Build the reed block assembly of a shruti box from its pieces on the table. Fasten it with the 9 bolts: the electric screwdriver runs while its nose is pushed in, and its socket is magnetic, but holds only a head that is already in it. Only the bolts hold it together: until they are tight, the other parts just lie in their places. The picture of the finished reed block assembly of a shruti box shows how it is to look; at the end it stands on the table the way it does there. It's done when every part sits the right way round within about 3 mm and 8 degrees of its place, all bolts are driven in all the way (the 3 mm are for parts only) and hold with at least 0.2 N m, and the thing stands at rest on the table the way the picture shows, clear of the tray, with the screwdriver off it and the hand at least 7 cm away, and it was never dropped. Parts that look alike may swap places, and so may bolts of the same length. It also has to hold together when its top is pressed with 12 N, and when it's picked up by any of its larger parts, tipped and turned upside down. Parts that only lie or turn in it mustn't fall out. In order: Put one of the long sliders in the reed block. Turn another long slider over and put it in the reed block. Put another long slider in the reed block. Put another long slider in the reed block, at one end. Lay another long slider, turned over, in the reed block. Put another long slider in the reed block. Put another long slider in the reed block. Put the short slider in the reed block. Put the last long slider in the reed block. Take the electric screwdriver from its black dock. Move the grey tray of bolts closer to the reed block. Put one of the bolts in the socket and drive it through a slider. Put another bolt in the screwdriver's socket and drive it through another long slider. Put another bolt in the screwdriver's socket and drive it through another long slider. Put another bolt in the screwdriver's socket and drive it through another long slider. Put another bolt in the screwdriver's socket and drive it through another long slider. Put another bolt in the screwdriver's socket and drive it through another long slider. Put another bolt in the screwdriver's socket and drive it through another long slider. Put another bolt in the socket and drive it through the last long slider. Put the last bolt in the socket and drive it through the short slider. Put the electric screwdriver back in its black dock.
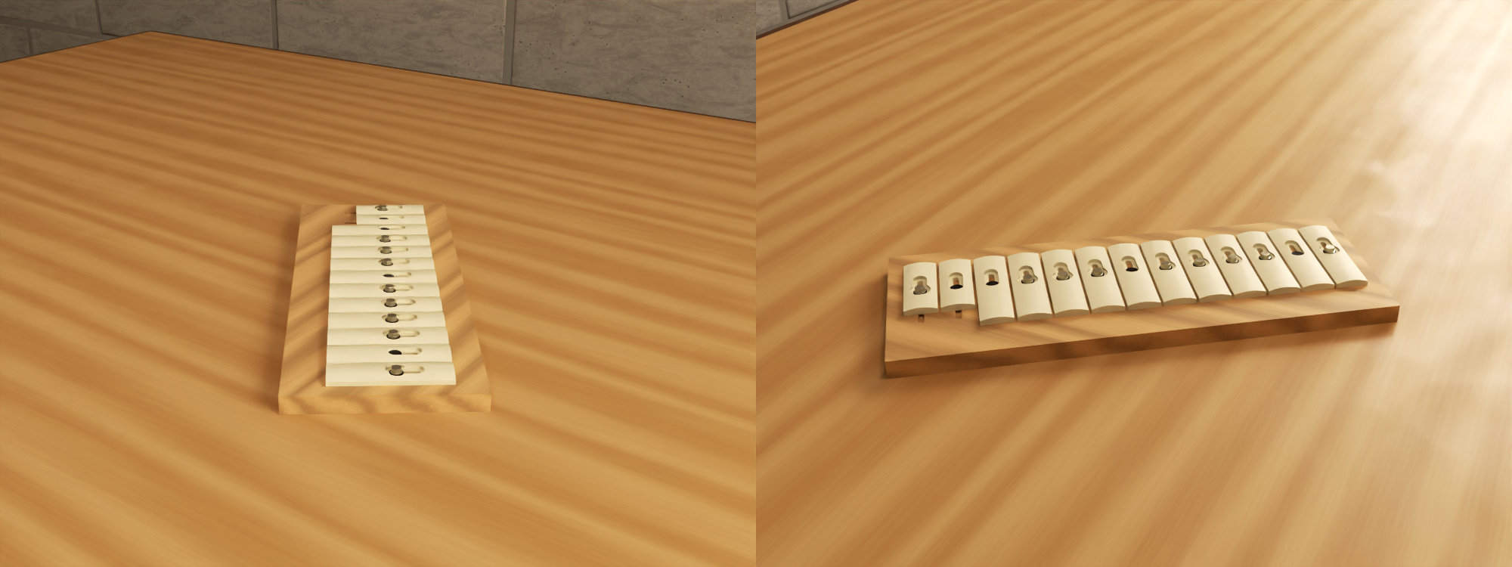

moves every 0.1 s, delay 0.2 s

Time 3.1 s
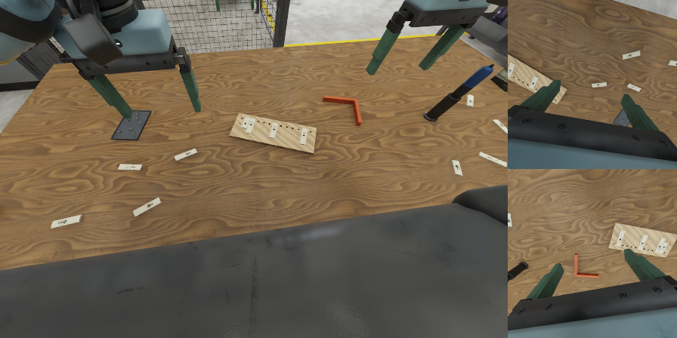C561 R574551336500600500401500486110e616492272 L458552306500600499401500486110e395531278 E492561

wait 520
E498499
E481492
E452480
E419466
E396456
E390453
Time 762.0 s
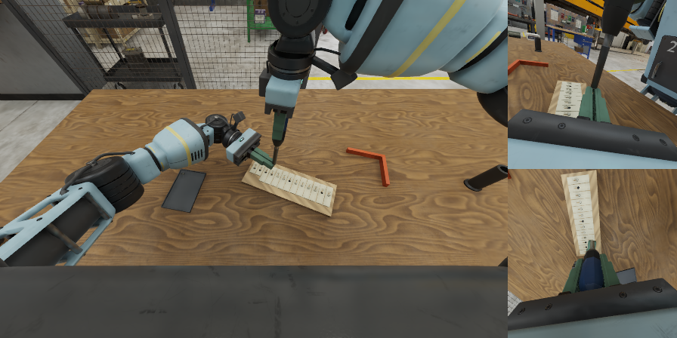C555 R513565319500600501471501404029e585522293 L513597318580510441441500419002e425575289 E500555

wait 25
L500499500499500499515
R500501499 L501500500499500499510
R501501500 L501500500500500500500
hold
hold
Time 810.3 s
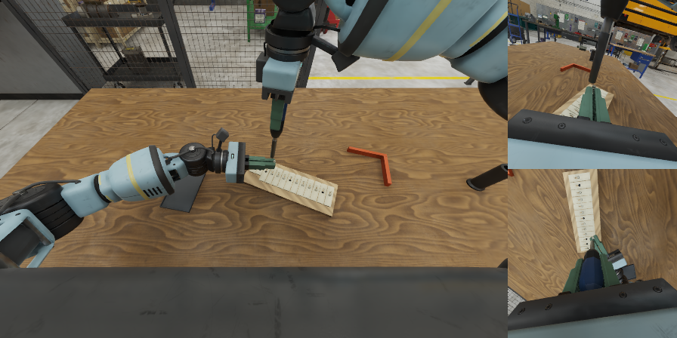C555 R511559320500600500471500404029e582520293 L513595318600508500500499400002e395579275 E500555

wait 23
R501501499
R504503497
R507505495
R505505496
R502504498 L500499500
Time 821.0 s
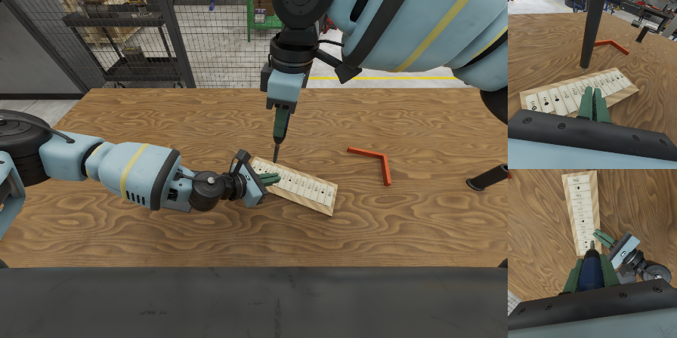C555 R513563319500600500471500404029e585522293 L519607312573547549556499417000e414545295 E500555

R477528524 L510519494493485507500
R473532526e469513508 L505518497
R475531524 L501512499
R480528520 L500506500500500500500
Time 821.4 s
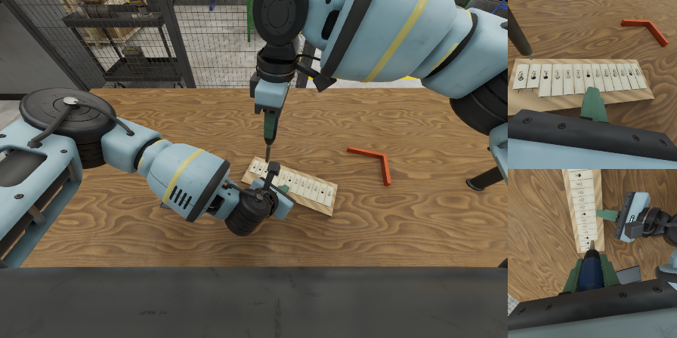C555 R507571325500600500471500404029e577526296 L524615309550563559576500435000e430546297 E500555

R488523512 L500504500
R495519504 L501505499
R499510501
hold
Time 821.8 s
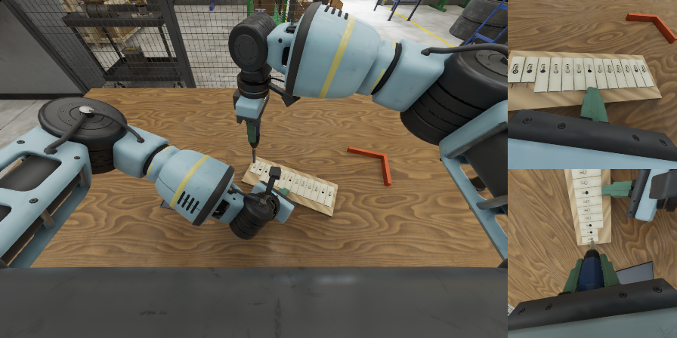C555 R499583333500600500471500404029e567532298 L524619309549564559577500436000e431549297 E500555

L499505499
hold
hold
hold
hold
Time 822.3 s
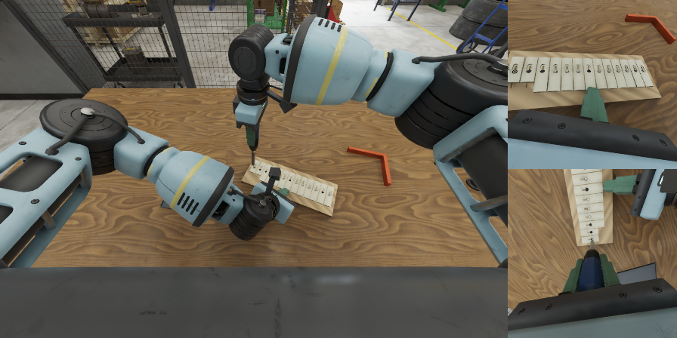C555 R498586334500600500471500404029e567534298 L524619309550563560577500436000e431549297 E500555

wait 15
R501501500 L500504499
R503504498 L500503499
R503504498
R502503500
R500502501
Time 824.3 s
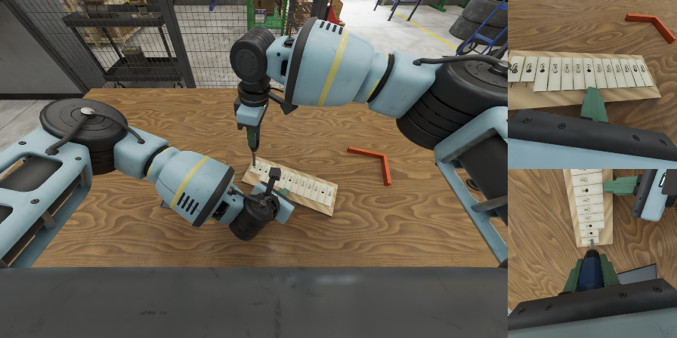C555 R499587333500600500471500404029e568535298 L524619309549563560577500436000e431549297 E500555

R500502500
hold
R500501500
R500501500
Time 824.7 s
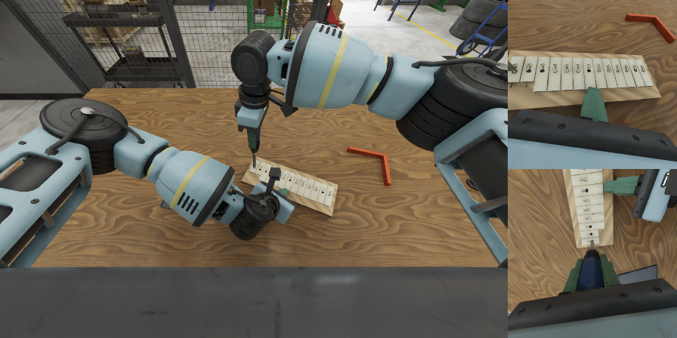C555 R499588333500600500471500404029e568535298 L524619309549563560577500436000e431549297 E500555

hold
hold
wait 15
R500501501
hold
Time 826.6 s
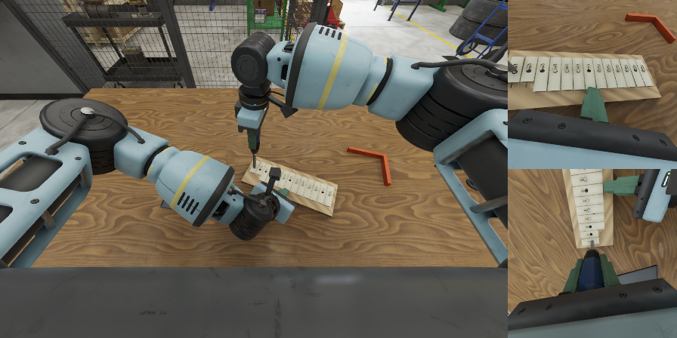C555 R499589333500600500471500404029e568535298 L524619309549563560577500436000e431549297 E500555

R500501501
R500501500
R500502500
hold
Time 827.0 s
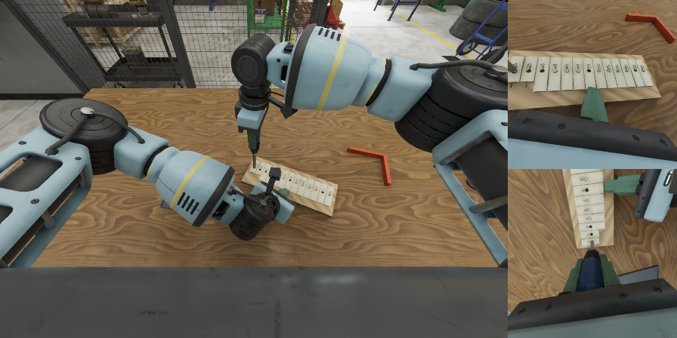C555 R499589333500600500471500404029e568536298 L524619309549563560577500436000e431549297 E500555

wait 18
R501502500
hold
R502502500
hold
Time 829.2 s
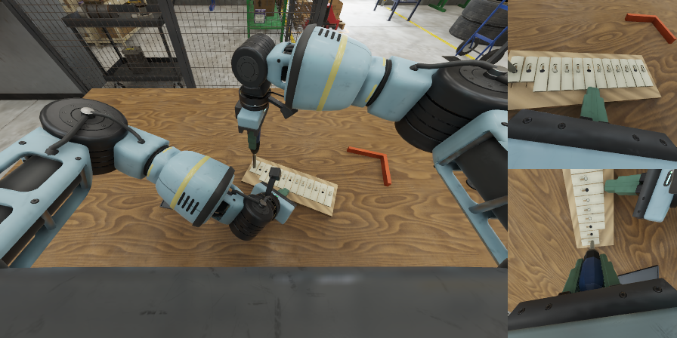C555 R499589333500600501471501404029e568536298 L524619309549563560577500436000e431549297 E500555

hold
hold
hold
R500501501
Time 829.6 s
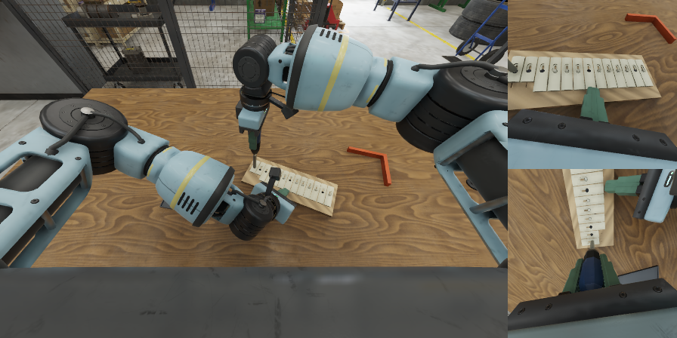C555 R500589333499600501471500404029e569536298 L524619309549563560577500436000e431549297 E500555

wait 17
R500502500
R500503500
R500504501
R500505501
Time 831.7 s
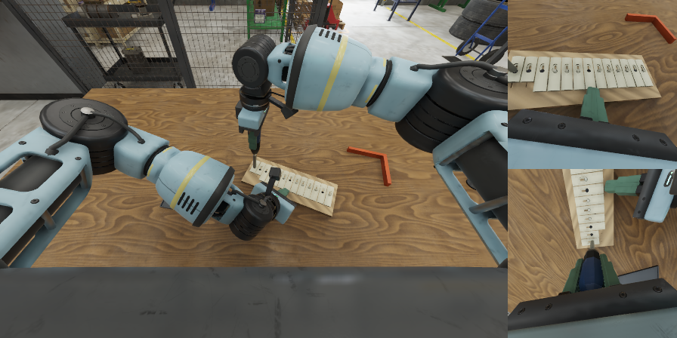C555 R499590333500600500471500404029e568536298 L524619309549563560577501436000e431549297 E500555

hold
R500504500
R500505500
hold
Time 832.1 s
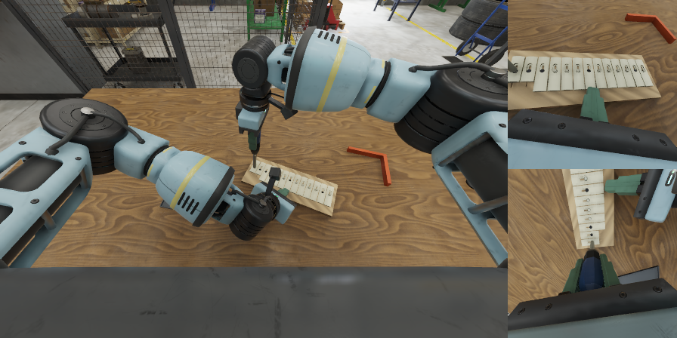C555 R499590334500600500471500404029e568536298 L524619309549563560577501436000e431549297 E500555

hold
hold
hold
hold
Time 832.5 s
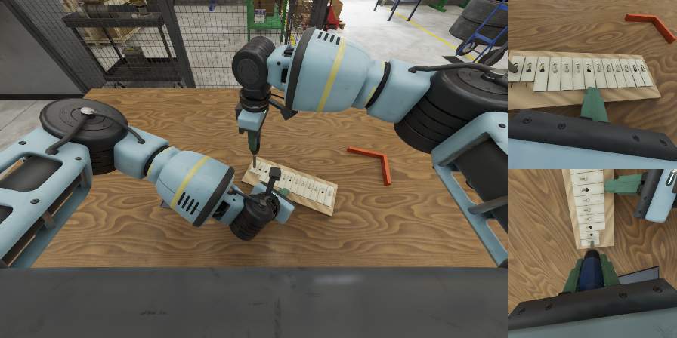C555 R499590333500600500471500404029e568537298 L524619309549563560577501436000e431549297 E500555

hold
Re498524500
R500505501
hold
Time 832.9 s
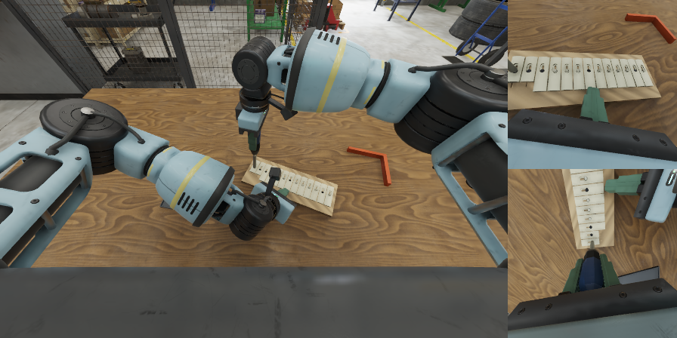C555 R499590333500600501471500404029e568537298 L524619309549563560577501436000e431549297 E500555

hold
hold
R500505500
hold
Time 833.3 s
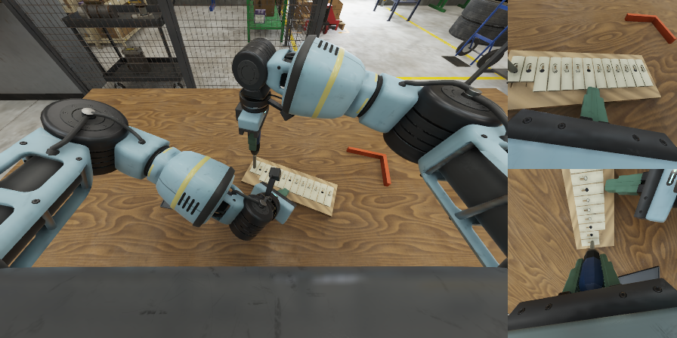C555 R499591334500600500471500404029e568543298 L524619309549563560577500436000e431550297 E500555

hold
hold
R500505501
hold
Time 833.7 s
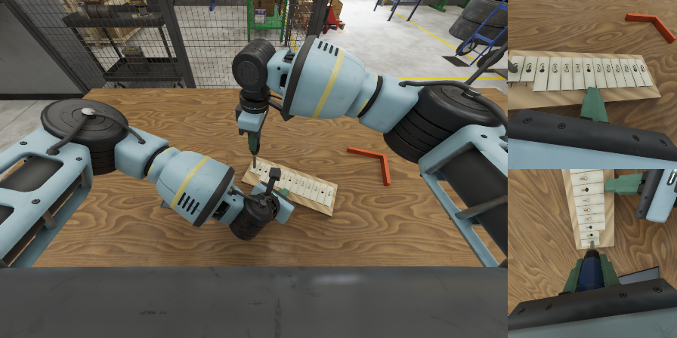C555 R499591334500600500471500404029e568543298 L524619309549563560577500436000e431550297 E500555

hold
R500505500
hold
hold
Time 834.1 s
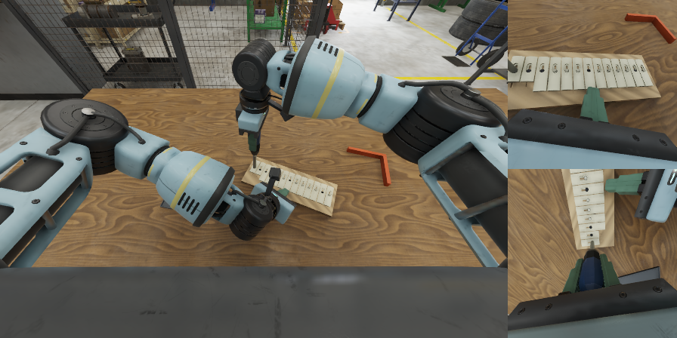C555 R499591334500600500471500404029e568543298 L524619309549563560577500436000e431550297 E500555

hold
R500505501
hold
hold
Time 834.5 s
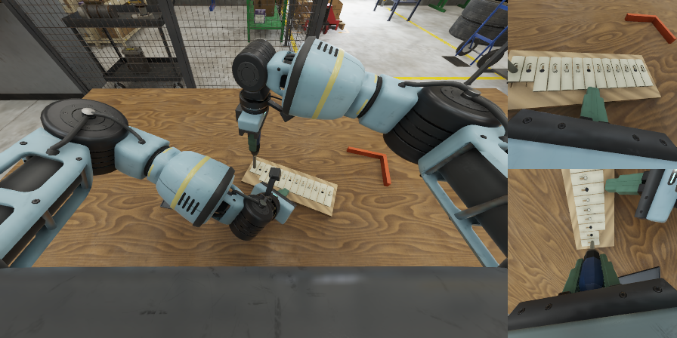C555 R499592334500600500471500404029e568543298 L524619309549563560577500436000e431550297 E500555

hold
R500505500
hold
hold
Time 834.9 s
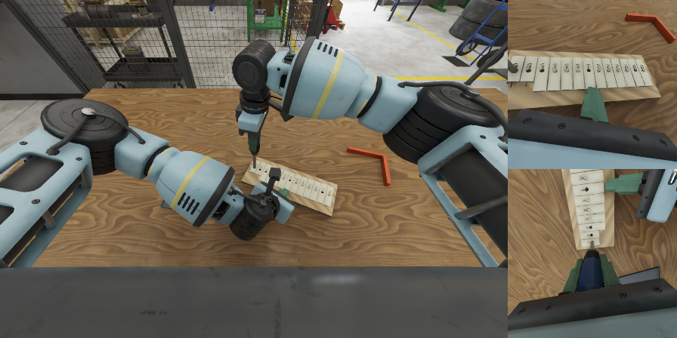C555 R499592334500600500471500404029e568543298 L524619309549563560577500436000e431550297 E500555

hold
R500505501
hold
hold
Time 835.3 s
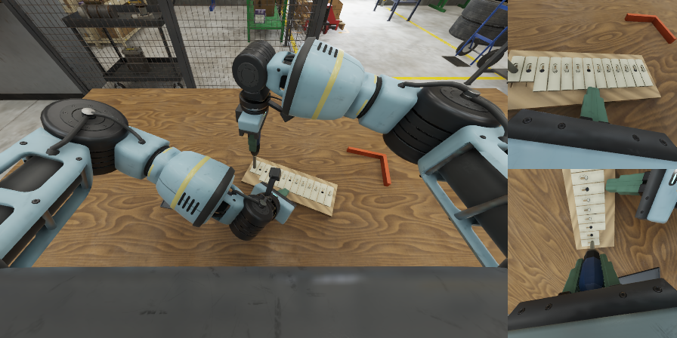C555 R499592334500600500472500404029e568543298 L524619309549563560577500436000e431550297 E500555

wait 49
R500504500
R501493501 L499503501
R501480501
R506471501
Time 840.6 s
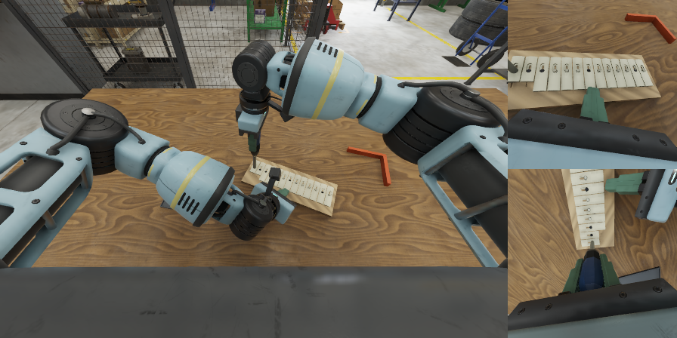C555 R499591334500600500471500404029e568543298 L524619309549563560577500436000e431549297 E500555

R512467499500502500500 L499502500
R525471498500507500500 L497492500
R536478497500513500500e533488495 L494480500498498501514
R544483496500516500500 L482473500495490503508
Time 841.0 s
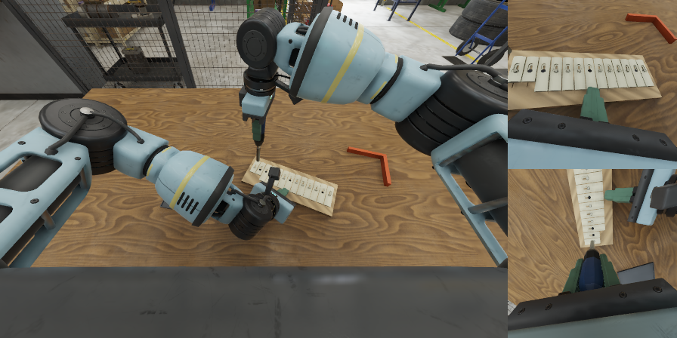C555 R504579333500600500469500405029e570538298 L523619309549564559577500436000e431549297 E500555

R547487495499516500500 L468473499492482506509
R548488496500515500500 L460473499489478507500
R550490496500515499500e540495484 L456475500488477506504
R550489495499515500500e541485480 L455475500488477505500
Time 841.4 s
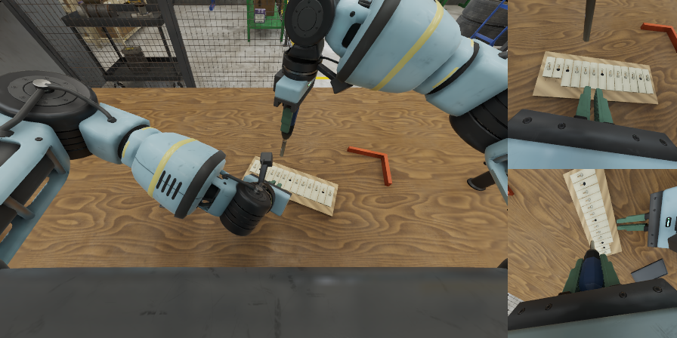C555 R523571331500600501447500415029e586534294 L513606309534572561587500451008e427539297 E500555

R549489493499515500500 L454475499487476504503
R548489493500516500500e535493478 L455477496486476503500e474480492
R549488495500516500500 L454478495486475502503
R549491496499515500500 L455481495486476500500
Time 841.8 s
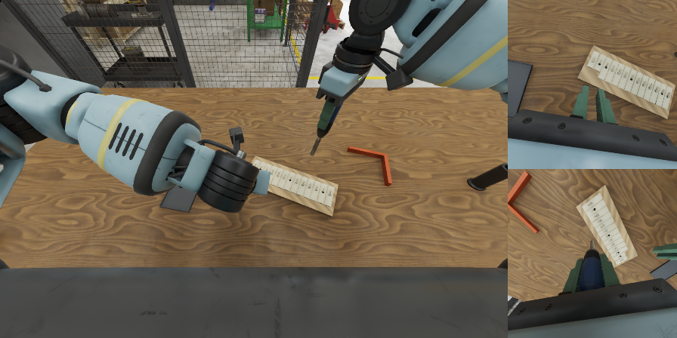C555 R545567329500600500429500430029e604530286 L493595308508584553599500485015e418529295 E500555

R548493496500515499500 L454482497486476499504
R548493496500515499500 L453485498486475498500
R550494495500515500500e525498474 L451488496487475497503e459496478
R549494495500515500500 L450490496488476496500
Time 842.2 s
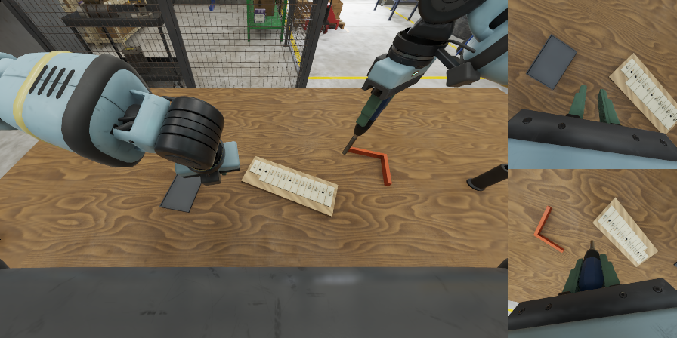C555 R567564327500600500414501449029e618530275 L473587306492594534598500521022e403524290 E500555

R548494495500516500500 L450492496488476494503
R548496496500516500500 L451493496488477493500
R548499496500515499500 L455494496489478493500
R549500496500515499500 L464496497492481494500e472504471
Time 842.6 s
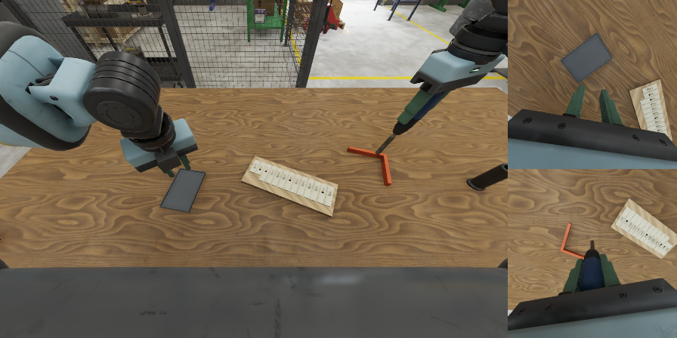C555 R589561324500600500404500471029e628530264 L451583305491599513583500555028e384524278 E500555

R549500495500515500500e512500479 L473497498494486495500
R551500494500516500500 L484498499497492497500
R550500494500516500500 L495499500499498499505
R551504494499515500500 L499502499
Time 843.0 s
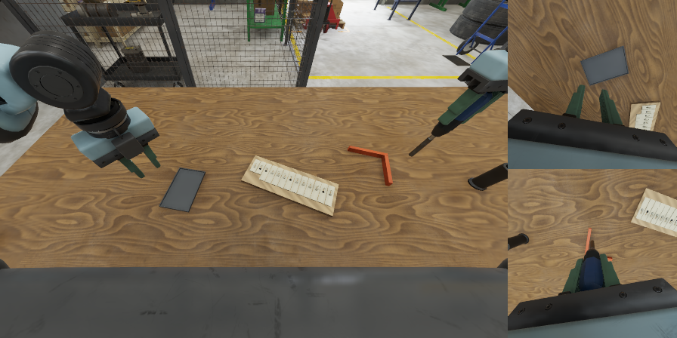C555 R614561322500600501400500497029e636531252 L437581304499600500566500575028e370526264 E500555

R551501496500515500500
R550500496500515499500 L500500500500500501497
R551501495500516499500e503498492
R549502496500515499500 Le500503500
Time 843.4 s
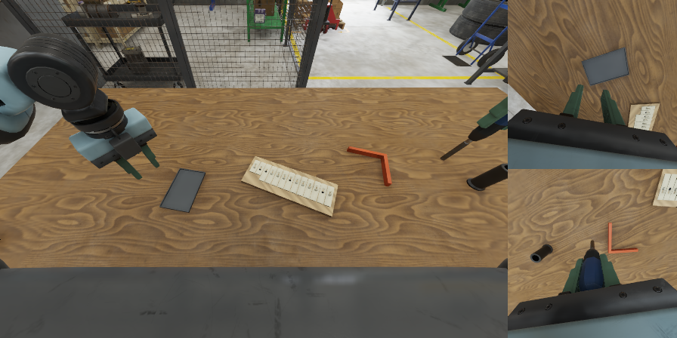C555 R634562320500600500402500517029e638532248 L436581303499600500566501575033e370526264 E500555

R547502496500515499500e500498500
R540502496500513499500 L500500500500500500500e499503500
R530500497501509500500e499494502 L500498501
R517503498500505500500
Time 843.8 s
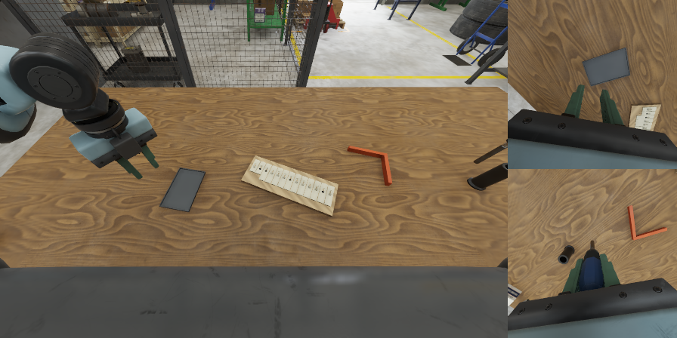C555 R655563318500600500408500540029e638533247 L436581304499600500566501575030e370527264 E500555

hold
hold
hold
hold
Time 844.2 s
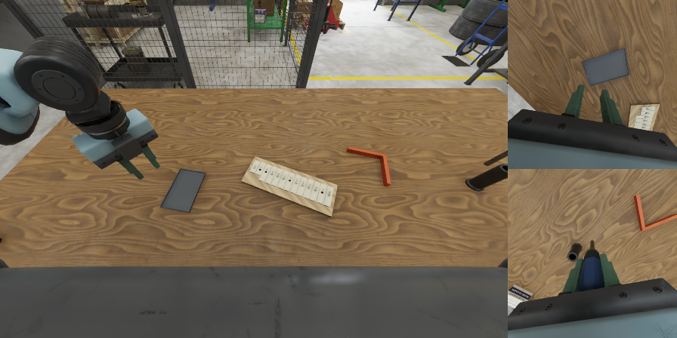C555 R661565317500600500411500546029e638532247 L436582304499600500566501575030e370527265 E500555

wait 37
B500499500
B500494500
B500486500
B500478500
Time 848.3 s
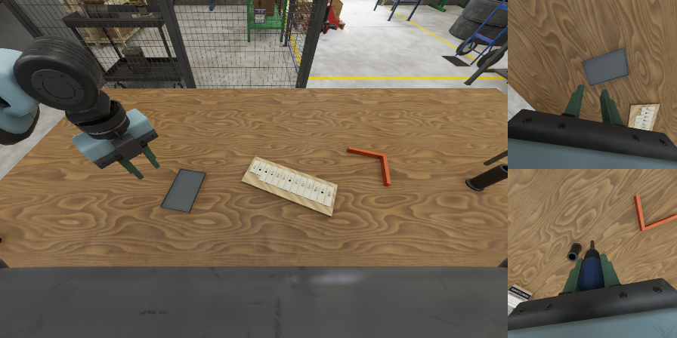C555 R661565317500600500411500546029e638532247 L436582304499600500566501575030e370527265 E500555

B500473500
B500470500
B500470500
B500473500
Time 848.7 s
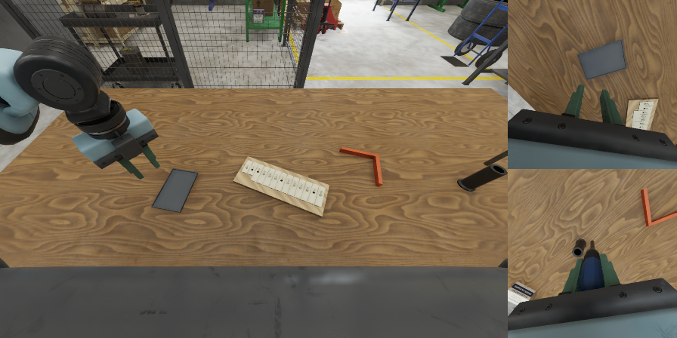C555 R661565317500600500411500546029e638532247 L436582304499600500566501575030e370527265 E500555

B501478500
B501485500
B500493500
hold
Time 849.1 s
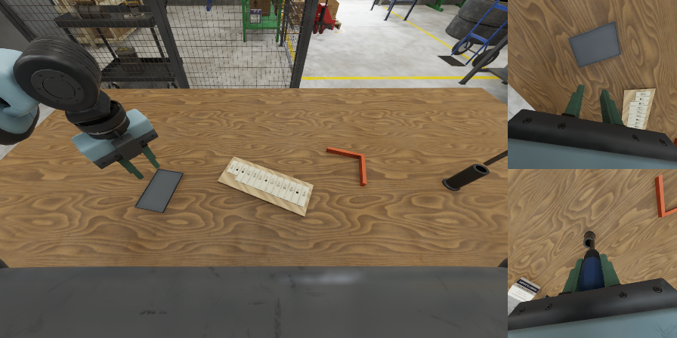C555 R661565317500600500411500546029e638532247 L436582304498600500566501575030e369527265 E500555

hold
hold
hold
hold
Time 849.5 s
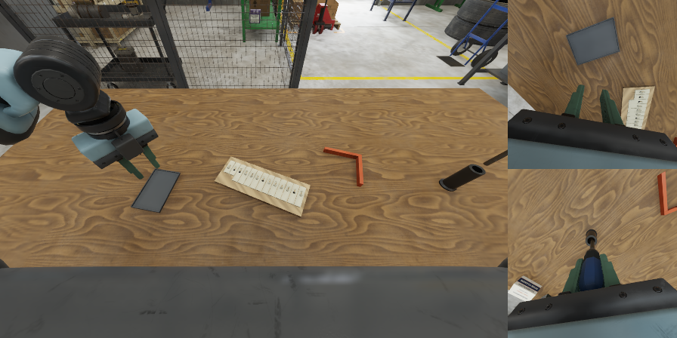C555 R661565317500600500411500546029e638532247 L436582304499600500566501575030e370527265 E500555

hold
hold
hold
hold
hold
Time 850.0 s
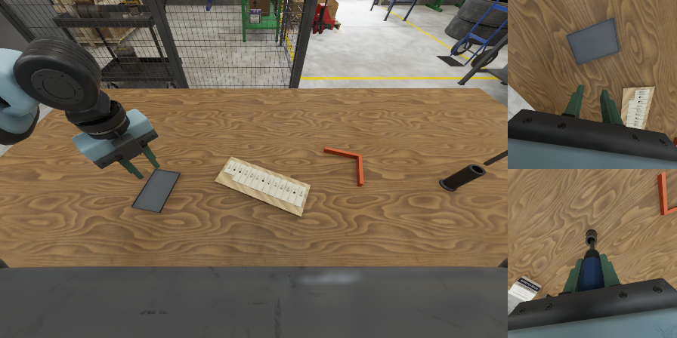C555 R661565317500600500411500546029e638532247 L436582304499600500566501575030e370527265 E500555

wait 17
R502506500500501500500
R504515501
R503519501500501500500
R502518500
R501516500
